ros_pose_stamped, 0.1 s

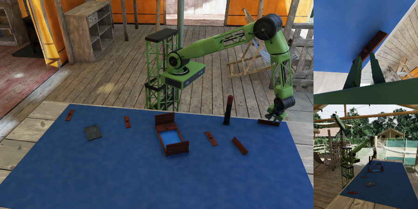R 799 48 46, -22 34 -92, -93 20 30, 22. Base. Camera 1024 -1462 1097, -53 64 -56, 79 62 -3
pose: {position: {x: 0.7992, y: 0.0481, z: 0.0461}, orientation: {x: -0.598, y: 0.774, z: 0.205, w: 0.015}}
gripper: {position: 0.0222}
base: {forward: 0.0000, left: 0.0000, turn_left: 0.000}

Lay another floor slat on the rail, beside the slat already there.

pose: {position: {x: 0.7966, y: 0.0439, z: 0.0444}, orientation: {x: -0.658, y: 0.705, z: 0.256, w: 0.065}}
